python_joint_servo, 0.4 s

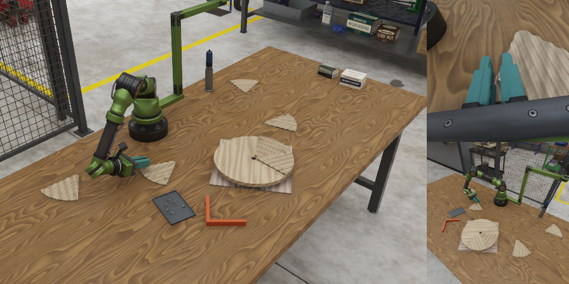R joints 49 56 -22 101 -8 127 -45, 188 -189 40, 8 94 -33, 100 -9 0, 13. Camera 1272 -1065 1079, -53 63 -57, 76 65 2
arm.servo_j([0.856, 0.981, -0.391, 1.755, -0.142, 2.213, -0.793])
arm.gripper.move(0.013)

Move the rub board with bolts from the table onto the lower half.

arm.servo_j([0.655, 0.816, -0.561, 1.881, 0.029, 1.956, -0.642])
arm.gripper.move(0.068)
